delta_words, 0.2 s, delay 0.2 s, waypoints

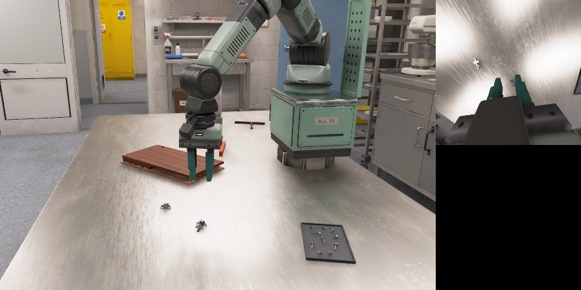R -39 336 862, 0 100 0, 99 0 -12, 29. Camera 443, 0 29 96, 100 0 0

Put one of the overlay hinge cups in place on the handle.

R right 9 down 28 near 35 cw 13
